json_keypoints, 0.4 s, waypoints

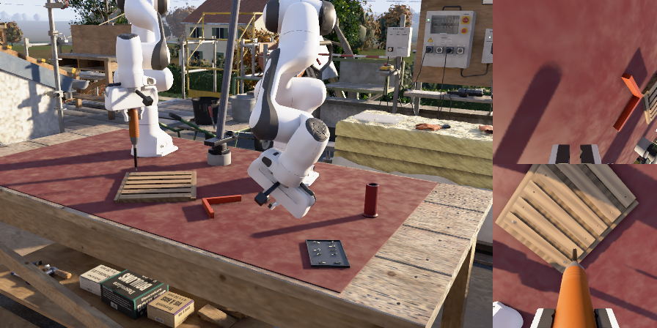R 392 -90 1008, 0 1 -100, 99 -16 0, 34. L 495 539 850, -11 -53 -84, 2 -84 54, 9. Camera 1625 1195 1341, -80 -52 -28, -55 84 1
{"right": {"points": [391.4, -91.7, 1128.0, 365.0, -85.5, 1007.9, 418.8, -94.5, 1008.0]}, "left": {"points": [507.7, 602.7, 951.0, 495.3, 526.3, 858.1, 494.8, 550.9, 842.5]}}

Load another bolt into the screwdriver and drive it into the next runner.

{"right": {"points": [389.6, -101.1, 1112.3, 367.6, -96.3, 992.4, 411.7, -104.1, 992.3]}, "left": {"points": [513.8, 663.9, 953.2, 499.8, 615.0, 843.4, 511.8, 640.5, 834.5]}}
